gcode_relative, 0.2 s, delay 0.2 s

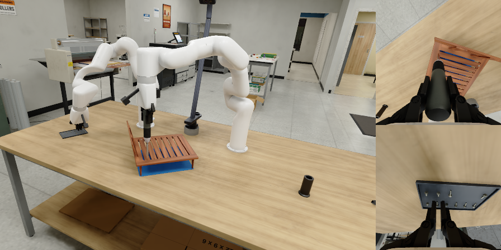R 379 -611 47, -14 -34 -93, 93 -37 0, 8. L 541 11 292, 1 0 -100, -50 -86 0, 32. Camera 1315 540 646, -85 -37 -38, -42 91 5

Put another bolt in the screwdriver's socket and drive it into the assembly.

T1 G91 G1 X0.0 Y0.0 Z0.0 A0.0 B0.0 C0.0 S9.0
T2 G91 G1 X0.0 Y0.0 Z0.0 A0.0 B0.0 C0.0 S0.0
